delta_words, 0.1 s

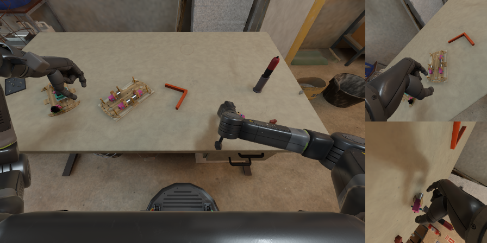R 242 545 374, 77 53 35, -56 30 78, 54, tips 15 0 124, 15 95 125, 6 43 74, -10 40 66, -21 39 59. L -329 329 322, 0 100 0, -17 0 -98, 23, tips 15 -21 124, 16 -74 126, 6 -44 74, -10 -41 66, -21 -39 60. Base. Head 0 55. Camera 587, 0 85 53, 100 0 0

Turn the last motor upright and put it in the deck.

R right 11 down 14 away 4 tipaway 0 close 1t500500500i500501500m500500500r500500500l500500500 L right 0 open 1t500500500i500500500m500500500r500500500l500500500 B500500500
